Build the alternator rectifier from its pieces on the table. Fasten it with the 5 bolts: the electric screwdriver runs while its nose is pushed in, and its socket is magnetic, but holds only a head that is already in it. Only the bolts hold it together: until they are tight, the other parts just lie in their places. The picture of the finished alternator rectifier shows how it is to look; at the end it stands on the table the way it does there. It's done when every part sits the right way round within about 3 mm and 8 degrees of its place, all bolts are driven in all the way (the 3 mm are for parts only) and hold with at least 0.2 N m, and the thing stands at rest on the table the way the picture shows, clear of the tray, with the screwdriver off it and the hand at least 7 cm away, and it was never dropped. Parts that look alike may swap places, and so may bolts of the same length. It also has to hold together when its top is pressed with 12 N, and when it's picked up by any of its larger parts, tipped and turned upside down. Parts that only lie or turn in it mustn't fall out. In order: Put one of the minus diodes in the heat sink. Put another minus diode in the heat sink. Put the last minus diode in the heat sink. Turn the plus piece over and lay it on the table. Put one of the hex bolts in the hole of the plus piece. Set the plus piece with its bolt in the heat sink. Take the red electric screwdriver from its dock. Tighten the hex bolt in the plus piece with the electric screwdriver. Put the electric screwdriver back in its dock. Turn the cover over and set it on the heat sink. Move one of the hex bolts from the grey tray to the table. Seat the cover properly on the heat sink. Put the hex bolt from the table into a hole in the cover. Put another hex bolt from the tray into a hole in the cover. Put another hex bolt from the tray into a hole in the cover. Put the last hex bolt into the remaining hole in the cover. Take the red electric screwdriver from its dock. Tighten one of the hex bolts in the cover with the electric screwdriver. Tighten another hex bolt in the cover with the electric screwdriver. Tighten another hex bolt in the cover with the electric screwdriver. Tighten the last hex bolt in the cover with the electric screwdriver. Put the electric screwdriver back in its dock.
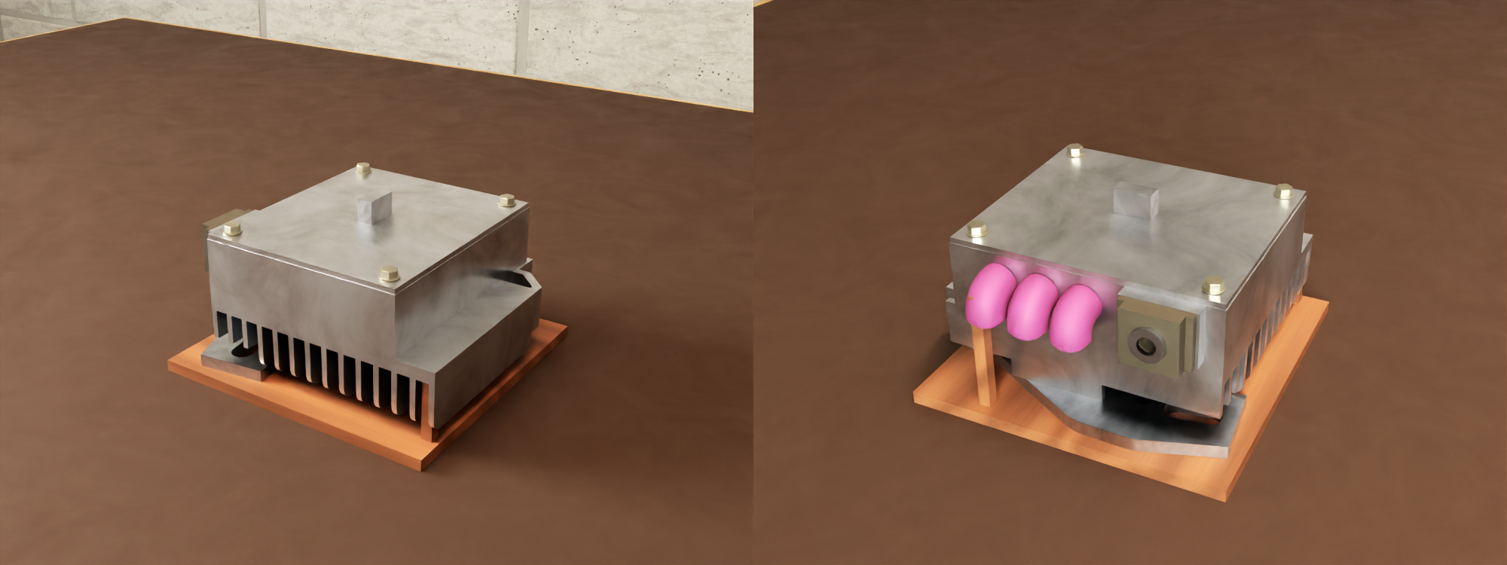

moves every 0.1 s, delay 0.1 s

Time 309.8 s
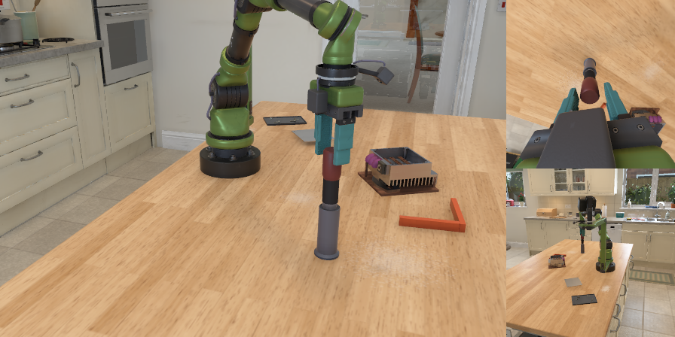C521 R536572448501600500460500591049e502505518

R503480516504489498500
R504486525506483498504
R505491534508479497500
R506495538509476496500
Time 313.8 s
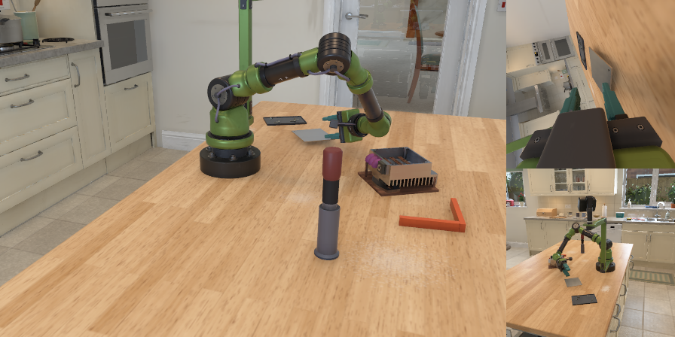C521 R560606613451529583514596475043e547537526

hold
hold
hold
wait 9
R500502501
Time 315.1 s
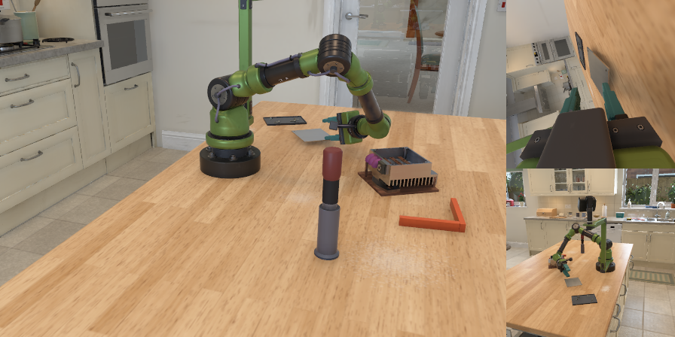C521 R560607613452529583515596475043e547537525

R500504501
R500508502
R499511502
R498510502
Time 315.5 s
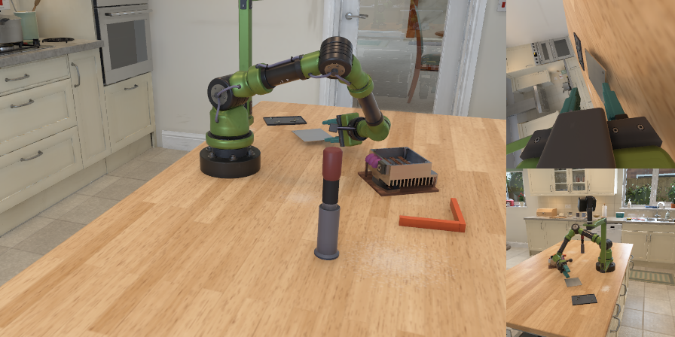C521 R560610614452529583515596475043e548539526

R498507502
R499504502
R499503501
hold
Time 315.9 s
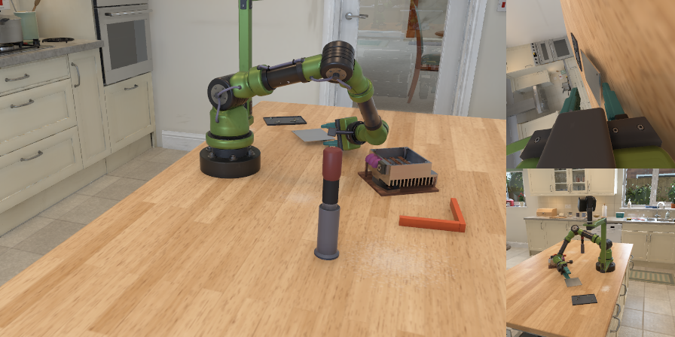C521 R559612615452529583514596475043e549541526

hold
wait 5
R498500502
R497500504
R495501507
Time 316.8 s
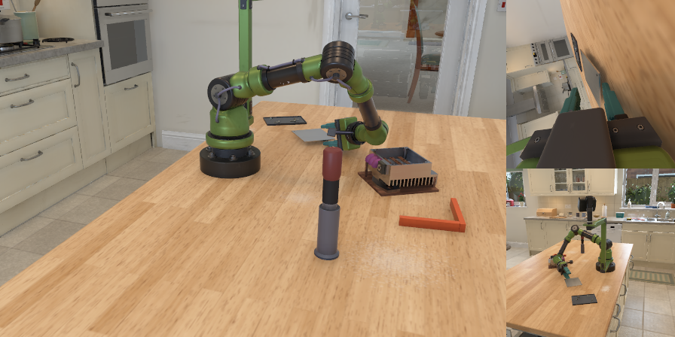C521 R559612615452529583515596475043e549541526

R495500508
R495500508
R495500507
R496500507
